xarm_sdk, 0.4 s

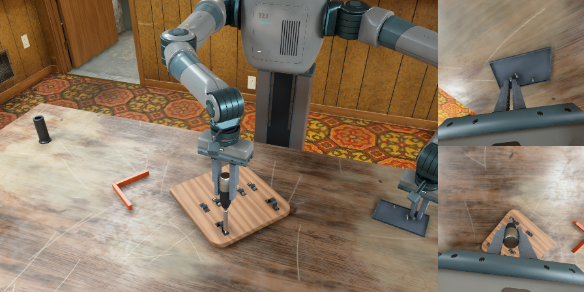R 757 13 178, 0 0 -100, -13 -99 0, 31. L 496 528 19, -30 9 -95, -31 -95 1, 7. Base. Camera 1486 259 857, -77 -28 -57, -33 94 -1
right.set_servo_cartesian([756.7, 12.6, 178.4, 179.9, 0.1, -7.3])
right.set_gripper_position(208)
left.set_servo_cartesian([496.0, 527.7, 18.7, 179.7, 18.1, -18.3])
left.set_gripper_position(49)
base.move(0.0, 0.0, 0.0)

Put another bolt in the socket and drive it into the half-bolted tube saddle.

right.set_servo_cartesian([756.5, 13.1, 177.3, 179.8, 0.2, -7.3])
right.set_gripper_position(146)
left.set_servo_cartesian([495.0, 528.0, 17.9, 179.6, 18.1, -18.3])
left.set_gripper_position(3)
